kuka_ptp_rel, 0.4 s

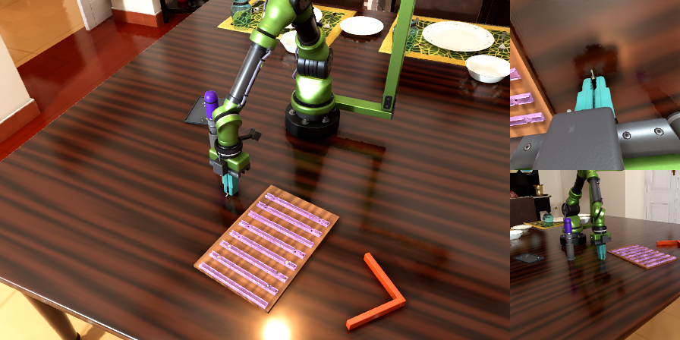R joints -2 30 -21 118 10 37 -29, 366 -102 14, 5 -1 -100, -22 -98 0, 6. Camera 1064 321 819, -66 -33 -68, -41 91 -4

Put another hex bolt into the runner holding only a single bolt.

PTP_REL {A1 -2.91, A2 0.21, A3 -2.86, A4 -5.26, A5 -4.37, A6 11.01, A7 4.35}
GRIP(5.0)
